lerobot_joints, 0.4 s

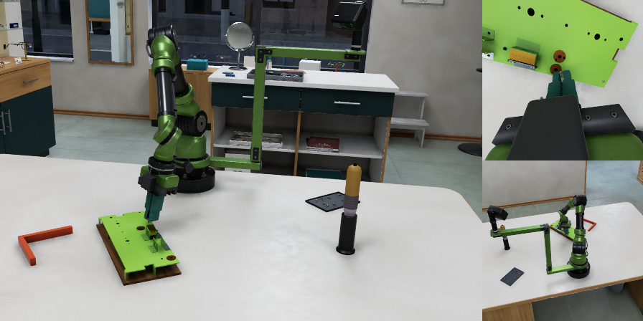R joints 21 26 29 116 -48 49 49, 388 -15 56, 8 -18 -98, -50 -86 12, 6. Camera 1586 345 612, -95 -10 -31, -12 99 4
{"j1.pos": 20.9, "j2.pos": 26.4, "j3.pos": 29.0, "j4.pos": 116.1, "j5.pos": -48.4, "j6.pos": 49.3, "j7.pos": 48.7, "grip.pos": 7}

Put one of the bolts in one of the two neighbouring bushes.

{"j1.pos": 20.6, "j2.pos": 26.7, "j3.pos": 28.8, "j4.pos": 116.3, "j5.pos": -48.7, "j6.pos": 48.7, "j7.pos": 49.4, "grip.pos": 0}
